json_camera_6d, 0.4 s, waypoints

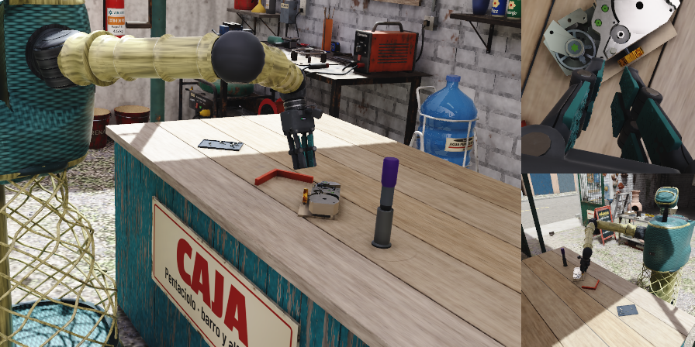R 122 -33 1913, 16 99 -2, -83 12 -55, 20. Base. Camera 643, 6 -95 -30
{"arm": {"position": [0.122, -0.033, 1.913], "rotation": [0.537, -0.100, -0.838, -0.828, 0.125, -0.546], "gripper": 0.020}, "base": [0.000, 0.000, 0.000]}

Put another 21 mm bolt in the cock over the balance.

{"arm": {"position": [0.087, -0.071, 1.972], "rotation": [0.147, -0.027, -0.989, -0.989, -0.016, -0.147], "gripper": 0.017}, "base": [0.000, 0.000, 0.000]}
